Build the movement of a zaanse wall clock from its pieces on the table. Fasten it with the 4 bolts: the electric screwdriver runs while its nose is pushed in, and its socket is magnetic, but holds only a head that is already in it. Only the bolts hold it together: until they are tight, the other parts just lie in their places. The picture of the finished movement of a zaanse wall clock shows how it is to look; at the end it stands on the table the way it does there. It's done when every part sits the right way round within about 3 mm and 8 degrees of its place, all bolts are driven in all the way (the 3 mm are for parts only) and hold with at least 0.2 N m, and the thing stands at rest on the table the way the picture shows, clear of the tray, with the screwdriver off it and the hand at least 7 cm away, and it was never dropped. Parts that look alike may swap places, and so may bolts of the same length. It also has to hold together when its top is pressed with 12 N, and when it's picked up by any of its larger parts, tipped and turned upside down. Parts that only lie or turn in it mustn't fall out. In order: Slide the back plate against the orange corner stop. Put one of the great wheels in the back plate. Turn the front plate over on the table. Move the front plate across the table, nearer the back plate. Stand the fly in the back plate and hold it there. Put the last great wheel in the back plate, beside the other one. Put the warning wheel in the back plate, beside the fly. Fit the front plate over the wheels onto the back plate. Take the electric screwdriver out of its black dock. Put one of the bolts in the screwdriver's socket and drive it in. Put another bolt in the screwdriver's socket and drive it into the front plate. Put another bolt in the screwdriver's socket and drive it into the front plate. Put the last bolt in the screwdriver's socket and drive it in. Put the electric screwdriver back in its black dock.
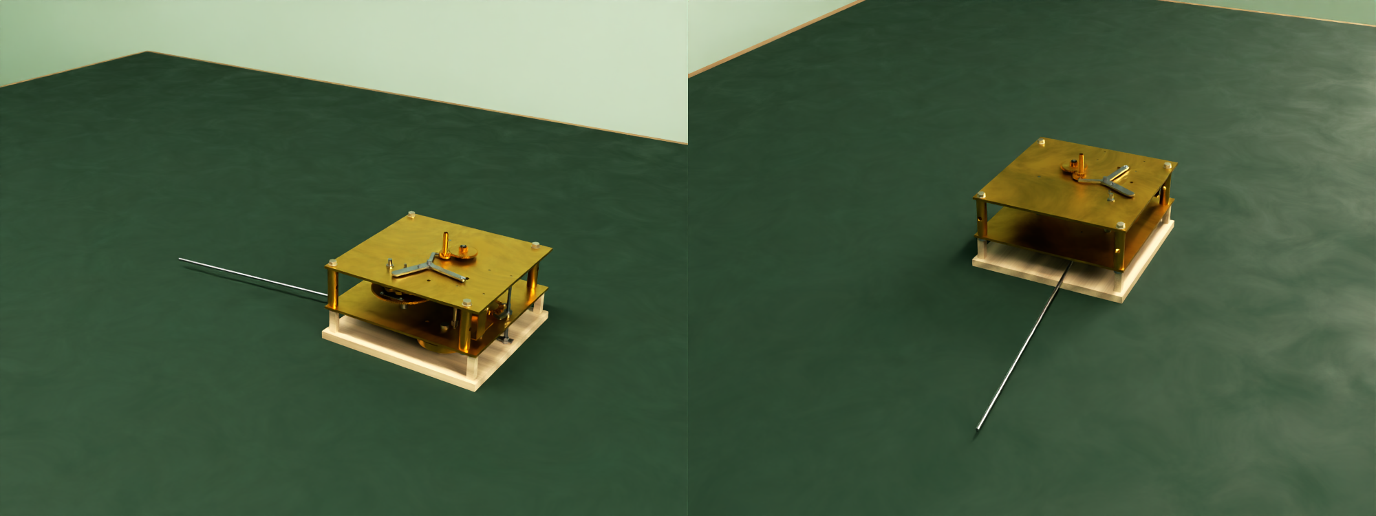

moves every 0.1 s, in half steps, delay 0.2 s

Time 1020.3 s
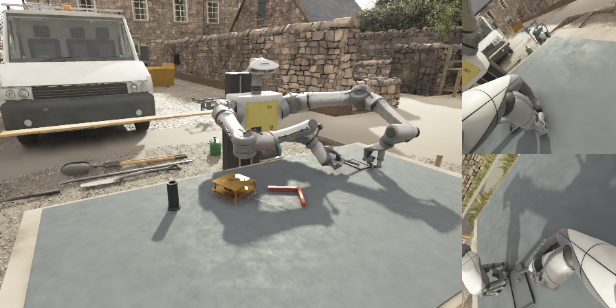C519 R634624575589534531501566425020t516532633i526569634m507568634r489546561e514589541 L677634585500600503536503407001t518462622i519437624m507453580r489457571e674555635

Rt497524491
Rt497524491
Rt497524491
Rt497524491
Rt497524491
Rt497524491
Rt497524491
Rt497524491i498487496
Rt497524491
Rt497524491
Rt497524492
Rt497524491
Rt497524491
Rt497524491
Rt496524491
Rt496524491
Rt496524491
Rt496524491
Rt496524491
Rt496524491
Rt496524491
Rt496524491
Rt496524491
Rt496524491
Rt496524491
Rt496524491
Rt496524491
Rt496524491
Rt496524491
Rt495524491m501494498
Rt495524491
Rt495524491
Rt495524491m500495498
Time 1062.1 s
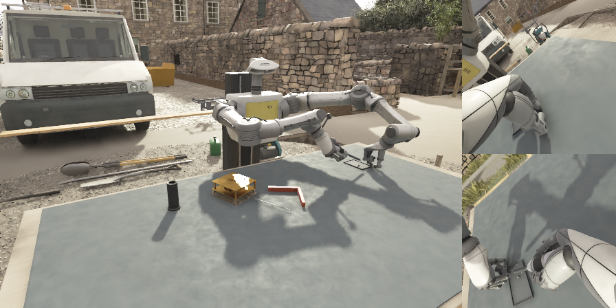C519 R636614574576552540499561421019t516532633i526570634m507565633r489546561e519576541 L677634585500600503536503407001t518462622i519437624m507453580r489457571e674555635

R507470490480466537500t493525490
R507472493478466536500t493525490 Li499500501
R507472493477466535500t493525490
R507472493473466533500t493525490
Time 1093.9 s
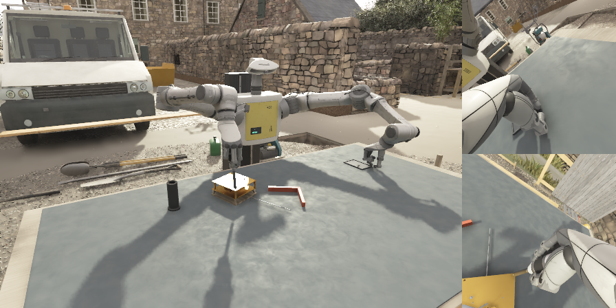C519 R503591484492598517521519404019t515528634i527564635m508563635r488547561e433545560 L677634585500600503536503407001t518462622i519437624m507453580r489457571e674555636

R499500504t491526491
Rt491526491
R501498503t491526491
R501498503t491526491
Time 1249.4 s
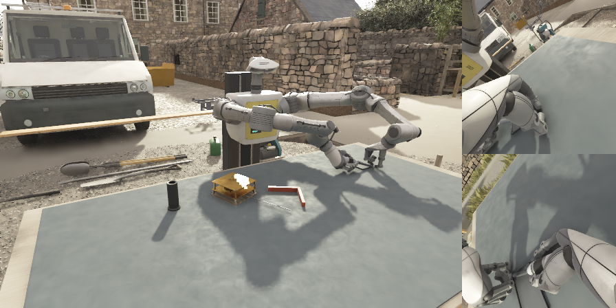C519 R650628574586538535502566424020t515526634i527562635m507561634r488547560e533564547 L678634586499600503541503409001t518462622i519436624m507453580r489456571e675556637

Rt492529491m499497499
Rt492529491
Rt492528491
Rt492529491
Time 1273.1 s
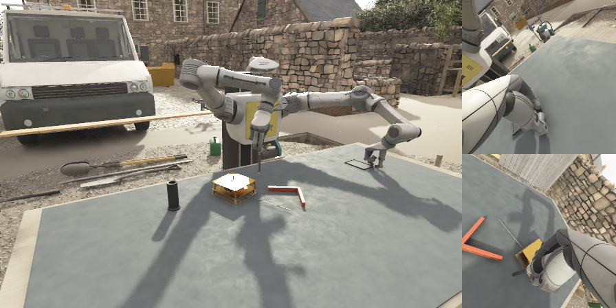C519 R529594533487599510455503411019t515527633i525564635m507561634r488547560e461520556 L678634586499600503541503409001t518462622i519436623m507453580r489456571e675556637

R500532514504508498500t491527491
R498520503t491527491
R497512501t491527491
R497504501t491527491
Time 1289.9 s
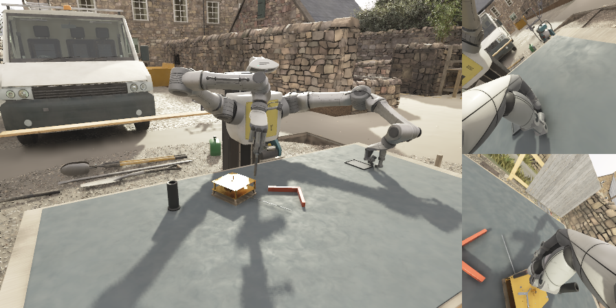C519 R526587511481598499494498400020t514525634i527562636m508561636r488547560e449527557 L678634586499600503541503409001t518462622i519437624m507453580r489456571e675556637

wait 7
Rt506529491
hold
hold
hold
hold
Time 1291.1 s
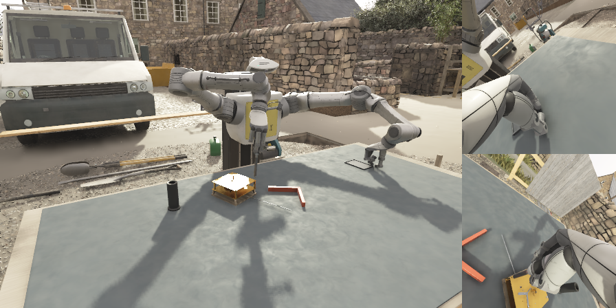C519 R526587511481598499494498400020t514525634i527562636m508561636r488547560e449527557 L678634586499600503541503409001t518462622i519437624m507453580r489456571e675556637

Li499499500
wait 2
Rt506529491
Rt506529491
Rt506529491 Li499500500
Rt506529491
Rt506529491
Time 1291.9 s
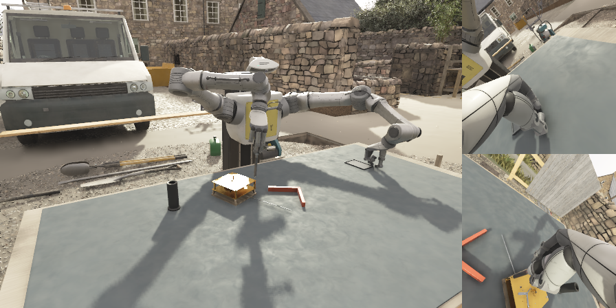C519 R526587511481598499494498400020t514525634i527562636m508561636r488547560e449527557 L678634586499600503541503409001t518462622i519436624m507453580r489456571e675556637

Rt507529491
Rt507529491
Rt507529491
Rt507529491
Rt507529491 Li499500501
Rt507529491
Rt507529491
Rt507529491
Rt507529491
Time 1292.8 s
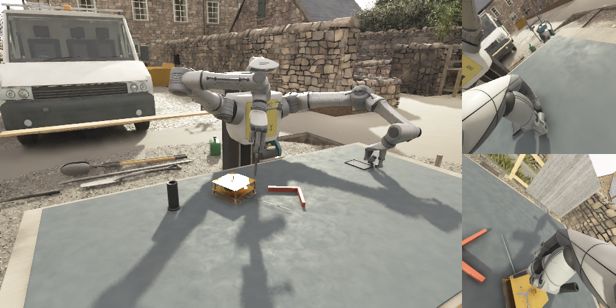C519 R526587511481598499494498400020t514525634i527562636m508561636r488547560e449527557 L678634586499600503541503409001t518462622i519437624m507453580r489456571e675556637

Rt507529491
Rt507529491
Rt507529491
Rt507529491
Rt507529491
Rt507529491
Rt508529491
Rt508529491
Rt508529491 Li499499500
Rt508529491
Rt508529491
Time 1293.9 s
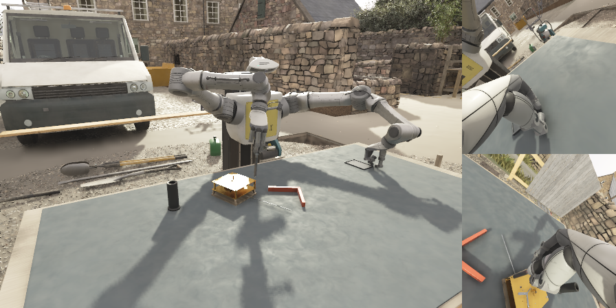C519 R526587511481598499494498400020t514525634i527562636m508561636r488547560e449527557 L678634586499600503541503409001t518462622i519437624m507453580r489456571e675556637

Rt508529491
Rt508529491
Rt508529491
Rt508529491
Rt508529491
Rt508529491 Li499500500
Rt508529491
Rt508529491
Rt508529491
Rt508529491
Rt509529491
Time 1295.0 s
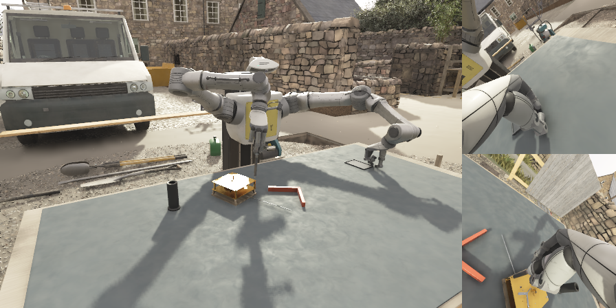C519 R526587511481598499494498400020t514525634i527562636m508561636r488547560e449527557 L678634586499600503541503409001t518462622i519437623m507453580r489456571e675556637

Rt509529491
Rt509529491 Li499500501
Rt509529491
Rt509529491
Rt509529491
Rt509529491
Rt509529491
Rt509529491
Rt509529491
Rt509529491
Rt509529491
Rt509529491
Rt509529491
Rt509529491
Rt509529491
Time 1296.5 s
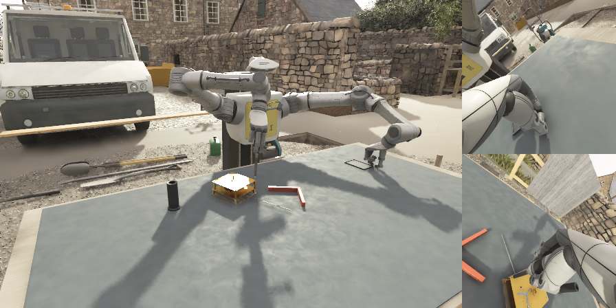C519 R526587511481598499494498400020t514525634i527562636m508561636r488547560e449527557 L678634586499600503541503409001t518462622i519437624m507453580r489456571e675556637

Rt510529491 Li499499500
Rt510529491
Rt510529490
Rt510529490
Rt510529490
Rt510529491
Rt510529491
Rt510529491
Rt510529491
Rt510529491
Rt510529491
Rt510529491
Rt510529491
Rt510529491i496487494
Rt510529491 Li499500500
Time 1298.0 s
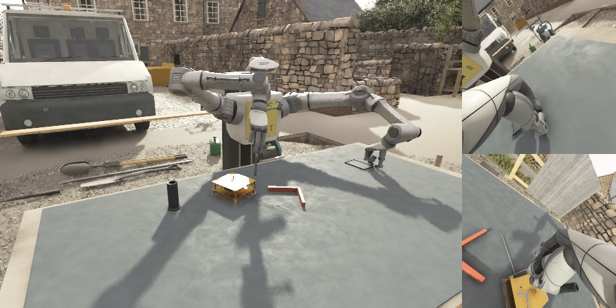C519 R526587511481598499494498400020t514525633i527562636m508561636r488547560e449527557 L678634586499600503541503409001t518462622i519436624m507453580r489456571e675556637

Rt510529491
Rt511529491m497486493
Rt511529491
Rt511529491
Rt510529491i497486495m500488495
Rt510529491m500489495
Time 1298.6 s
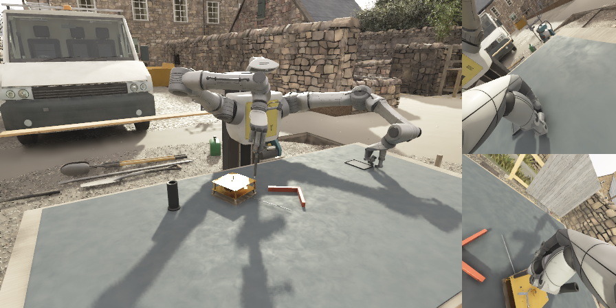C519 R526587511481598499494498400020t515526633i526563635m506560636r488547560e449527557 L678634586499600503541503409001t518462622i519437623m507453580r489456571e675556637

Rt510529491 Li499500501
Rt510529491m499487494
Rt510529491
Rt510529491m500488494
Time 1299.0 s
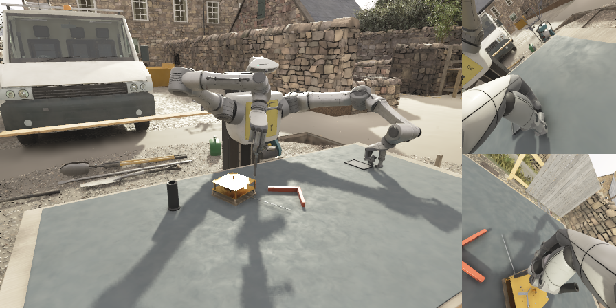C519 R526587511481598499494498400020t515526633i526563636m506561636r488547560e449527557 L678634586499600503541503409001t518462622i519437624m507453580r489456571e675556637

Rt510529491
Rt510529491
Rt509529491
Rt509529491m499487494
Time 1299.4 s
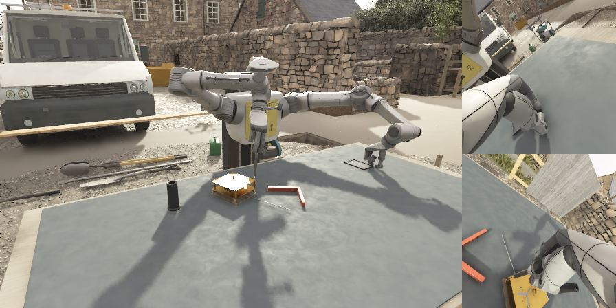C519 R526587511481598499494498400020t515526633i526563636m507560636r488547560e449527557 L678634586499600503541503409001t518462622i519437624m507453580r489456571e675556637

Rt509529491
Rt509529491
Rt509529491
Rt509529491
Rt509529491
Rt509529491
Rt509529491
Rt509529491
Rt509529491
Rt509529491 Li500499500
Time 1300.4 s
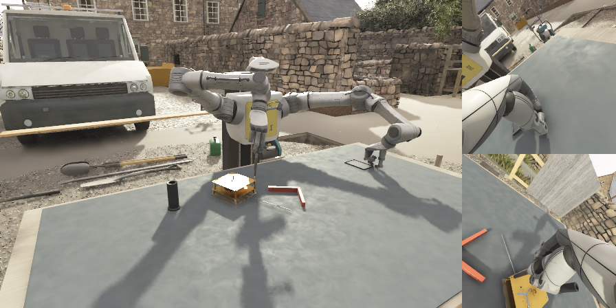C519 R526587511481598499494498400020t515526633i526563636m507560636r488547560e449527557 L678634586499600503541503409001t518462622i519437624m507453580r489456571e675556637

Rt508529491
Rt508529491
Rt508529491
Rt508529491 Li499500500
Rt508529491
Rt508529491
Rt508529491
Rt508529491
Rt508529491
Rt508529491
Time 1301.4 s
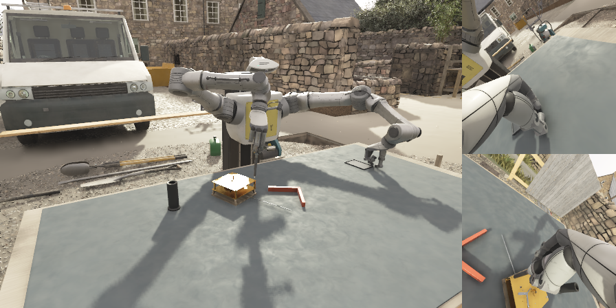C519 R526587511481598499494498400020t515526634i526563636m507560636r488547560e449527557 L678634586499600503541503409001t518462622i519437623m507453580r489456571e675556637

Rt508529491
Rt508529491
Rt507529491 Li499500501
Rt507529491
Rt507529491
Rt507529491
Rt507529491
Rt507529491
Rt507529491
Rt507529491
R497500501t507529491
R497506501t507529491
R498510499t507528491
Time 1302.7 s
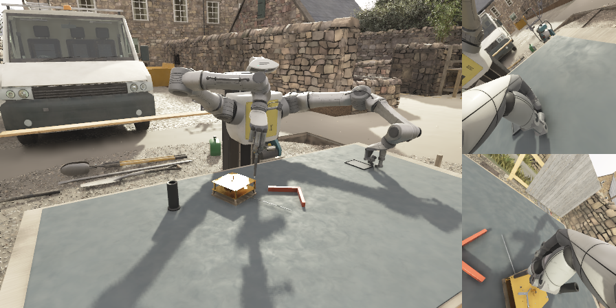C519 R526587511481598499494498400020t515526634i526563636m507560636r488547560e449527557 L678634586499600503541503409001t518462622i519437624m507453580r489456571e675556637

R500510500t507528491
R501506503t506528491
R499504502t506529491
Li499499500
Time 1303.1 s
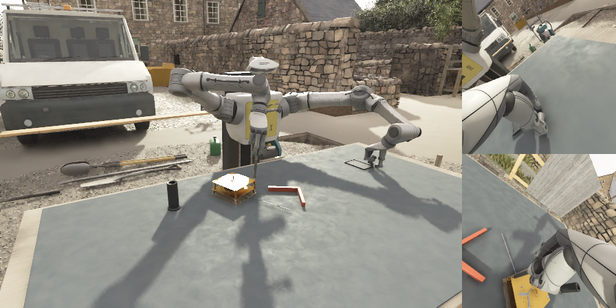C519 R526589510481598499494498400020t515526633i526563636m507560636r488547560e449528557 L678634586499600503541503409001t518462622i519437624m507453580r489456571e675556637

Rm499488494
R497502501
hold
hold
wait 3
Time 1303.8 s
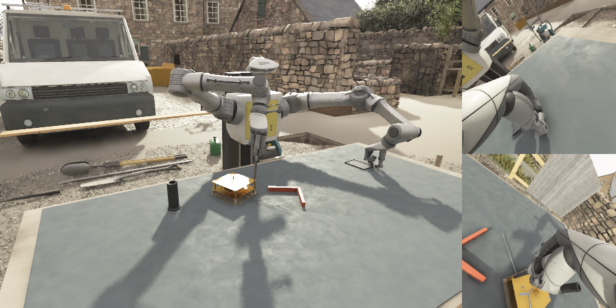C519 R526590510482598499494498400020t514525634i526562635m506560636r488547560e449528557 L678634586499600503541503409001t518462622i519437624m507453580r489456571e675556637

hold
Rt505528491
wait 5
Rt505528491
Rt505528491
Rt504528492
Rt504528492
Rt504528492
Rt504528491
Rt504529491
Rt504528491
Rt504528492
Rt504528492
Rt504528492
Rt504528492m499489495
Rt503528492
R498500503t503528491 Li499500501
R496500502t503528491
Rt503528491
Rt503528491i498486494
R497502501t503528491
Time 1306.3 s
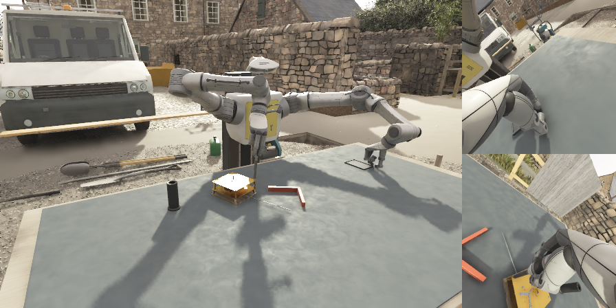C519 R526590510482598499494498400019t515526634i526563636m505560636r488547560e449528557 L678634586499600503541503409001t518462622i519437624m507453580r489456571e675556637

R498502499t502528491
R498502499t502528491i497488495
Rt502528491 Li499499500
R499504502t502528491
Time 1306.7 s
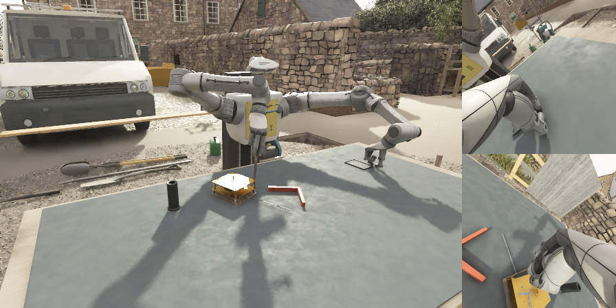C519 R525590510482598500494498400019t515526634i527562635m505560636r488547560e449528557 L678634586499600503541503409001t518462622i519437624m507453580r489456571e675556637

R501504503t502528491i497487495
R501502503t502528491
R499502504t502528491
R501502506t502528491
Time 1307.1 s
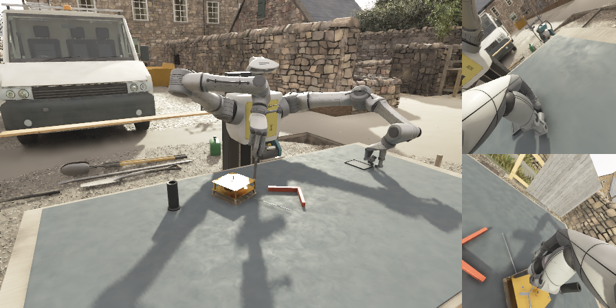C519 R526590510481598500494498400019t515526634i527562635m505560636r488547560e449528557 L678634586499600503541503409001t518462622i519437624m507453580r489456571e675556637

Rt502528491
R502502504t501528491m501489495
Rt501528491
R502496504t501528492
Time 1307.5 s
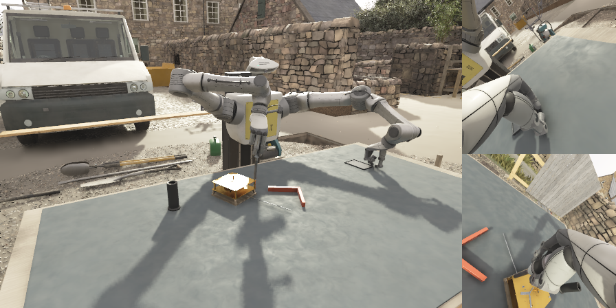C519 R526590511481598499494498400019t515526634i527562635m505560636r488547560e450528556 L678634586499600503541503409001t518462622i519437624m507453580r489456571e675556637

Rt501528492
Rt501528491m499488494
Rt501528491
R497498501t501528491
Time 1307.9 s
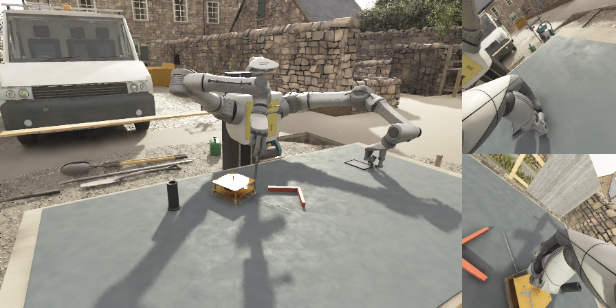C519 R526591511481598499494498400019t515526634i527562635m507561636r488547560e450528556 L678634586499600503541503409001t518462622i519436624m507453580r489456571e675556637

Rt501528491
R498500499t501528491
R498500499t501528491
Rt501528491
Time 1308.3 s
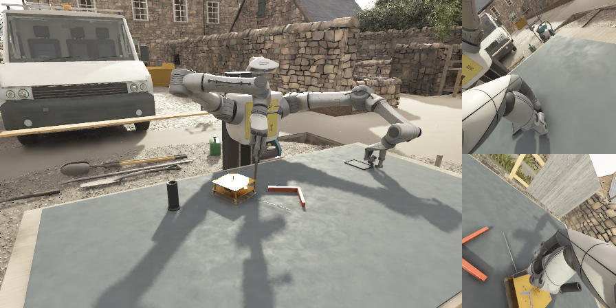C519 R526591511481598499494498400019t515526634i527562635m507560636r488547560e450528556 L678634586499600503541503409001t518462622i519437624m507453580r489456571e675556637

Rt501528491
Rt501528491
Rt501528491
Rt501528491i496487495
Rt501528491
Rt501528491
Rt501528491
Rt501528491i497486494
Rt501528491
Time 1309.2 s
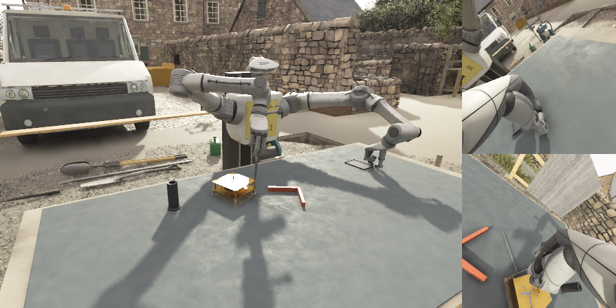C519 R526591510481598500494498400019t515526634i526563635m507560636r488547560e450529556 L678634586499600503541503409001t518462622i519437624m507453580r489456571e675556637

Rt501528491
Rt501528491i496487495
Rt501528491
Rt501528492
Rt501528491i497486494
Rt501528491
Rt501528491
Rt501528491
Rt501528491
Rt501528491
Rt501528491
Rt500528491
Rt500528491
Rt500528491
Rt500528491 Li499500501
Rt500528491
Rt500528491i497486495
Rt500528491
Rt500528491
Rt500528491
Rt500528491
Rt500528491 Li500499500
Rt500528491
Rt500528491
Rt500528491
Rt500528491
Rt499528491
Rt499528491 Li499499501
Rt499528491
Rt499528491
Rt499528491
Rt499528491
Rt499528491
Rt499528491 Li499499500
Rt499528491
Rt499528491
Rt499528491
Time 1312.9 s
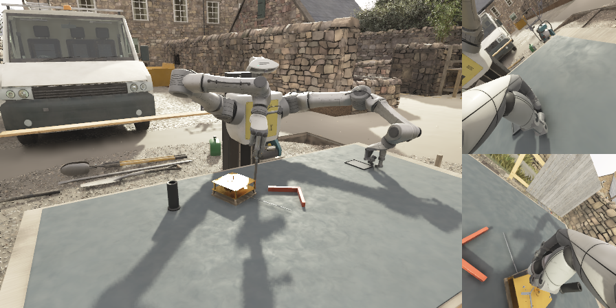C519 R526591510481598500494498400019t515526634i526563636m507560636r488547560e450529556 L678634586499600503541503409001t518462622i519436624m507453580r489456571e675556637

Rt499528491
Rt499528491
Rt499528491
Rt498528491
Rt498528491
Rt498528491
Rt498528491
Rt498528491
Rt498528491 Li499500501
Rt498528491
Rt498528491
Rt498528491
Rt498528491
Rt498528491
Rt498528491
R499498502501500498500t498528491 Li499499500
R497498501502500497500t498528491
R494498498t498528491
R492498497502500494500t497528491
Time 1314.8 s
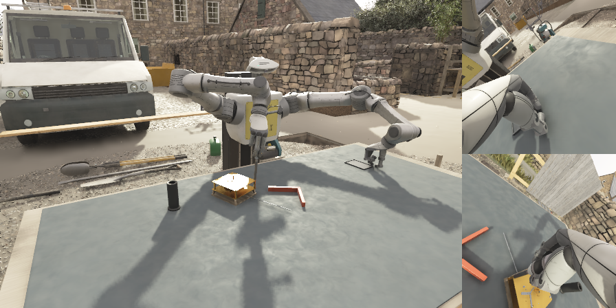C519 R526591510482598500494499400019t515526634i526563636m507560636r488547560e450529556 L678634586499600503541503409001t518462622i519437624m507453580r489456571e675556637

R491498496504500493500t497528491
R492498494506500492500t497528491m499489495
R492498494504500493500t497528491
R492498497504500493500t497528491
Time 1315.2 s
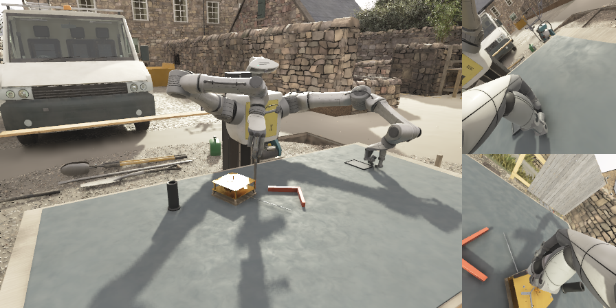C519 R525591510485599503494502400019t515526634i526563636m507560636r488547560e447530557 L678634586499600503541503409001t518462622i519437624m507453580r489456571e675556637

R494498498t497528491
R496498499502500497500t497528491
Rt497528491
Rt497528491
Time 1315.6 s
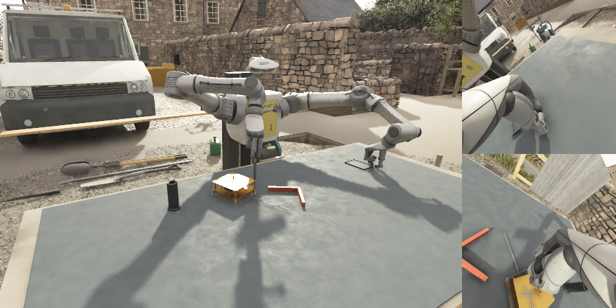C519 R524591509489599505494505400019t515526634i526563636m506560636r488547560e444531558 L678634586499600503541503409001t518462622i519437624m507453580r489456571e675556637

Rt497528491
Rt497528491
Rt497528491
Rt496528491
Rt496528491
R499502502t496528491
R499504502t496528491
R499508502t496528491
R499508502t496528491
R499508502t496528491
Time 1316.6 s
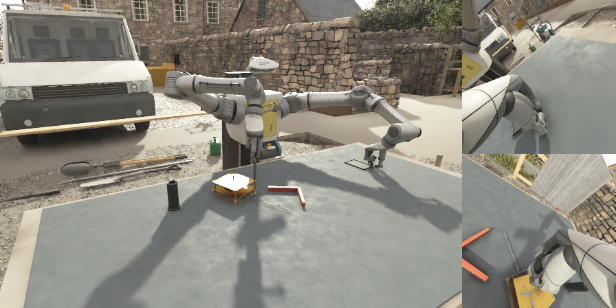C519 R524591509489599506494505400019t515526634i526563636m506560636r488547560e444531558 L678634586499600503541503409001t518462622i519437624m507453580r489456571e675556637

Rt496528491
R499508502t496527491
Rt495527491
Rt495528491 Li499499501
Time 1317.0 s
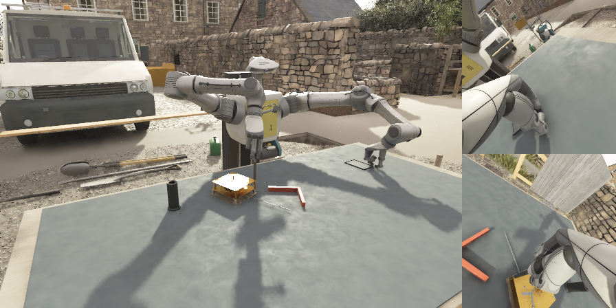C519 R524592509489599506494505400019t515526634i526563636m506560636r488547560e444531558 L678634586499600503541503409001t518462622i519437624m507453580r489456571e675556637

Rt495528491
R499508502t495527491
Rt495527491
Rt495527491
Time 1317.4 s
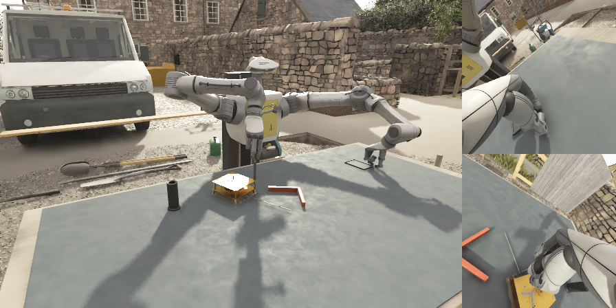C519 R524592509489599506494505400019t515526634i526563636m506560636r488547560e444531558 L678634586499600503541503409001t518462622i519437624m507453580r489456571e675556637

Rt495527491
R499508502t495528491
Rt495528491
Rt495528491
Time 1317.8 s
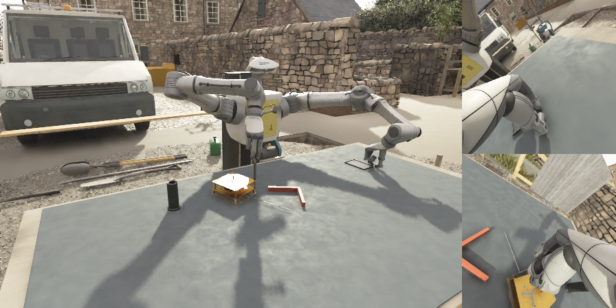C519 R524593509489599506494505400019t515526633i526563636m506560636r488547560e444531558 L678634586499600503541503409001t518462622i519437624m507453580r489456571e675556637

R499508502t494527491
Rt494527491
Rt494527491
R499508502t494527491
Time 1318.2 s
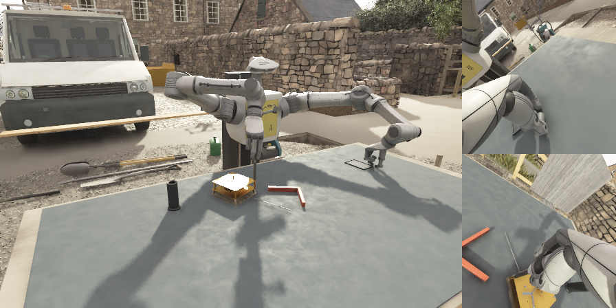C519 R524593509489599506494505400019t515526633i526563636m506560636r488547560e444531558 L678634586499600503541503409001t518462622i519437624m507453580r489456571e675556637

Rt494527491
R499508502t494527491
Rt494527491
R497510501t494527491
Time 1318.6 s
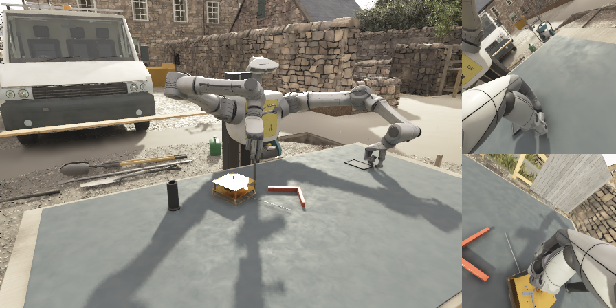C519 R524593509489599506494505400019t515526633i526563636m506560636r488547560e444531558 L678634586499600503541503409001t518462622i519437624m507453580r489456571e675556637

Rt494527491
Rt494528491
Rt493528491
Rt493528491
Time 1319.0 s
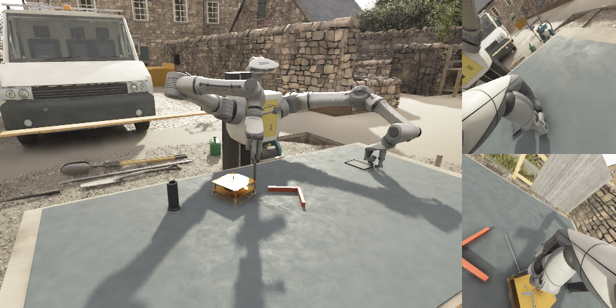C519 R524593509489599506494505400019t515526633i526562635m506560636r488547560e444532558 L678634586499600503541503409001t518462622i519437624m507453580r489456571e675556637

R499510502t493528491
Rt493528491
Rt493528491
R499510502t493528491
